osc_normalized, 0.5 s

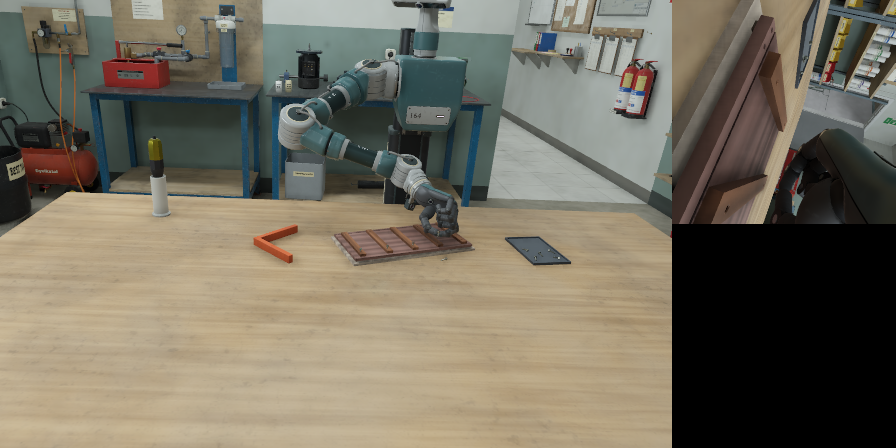R 575 -18 42, 86 -20 -46, 23 97 0, 0, tips 18 40 106, 19 52 108, 7 43 71, -10 41 63, -21 39 57. Base. Camera 1688 -298 527, -92 3 -38, 1 100 4

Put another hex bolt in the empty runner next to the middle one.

[0.002, -0.001, -0.001, 0.004, -0.010, -0.003, 1.00, 0.000, 0.000, 0.000, 0.000, 0.000, 0.000, 0.000, 0.000, 0.000, 0.000, 0.000, 0.006, 0.000, 0.000, 0.000, 0.000, 0.000, 0.000]
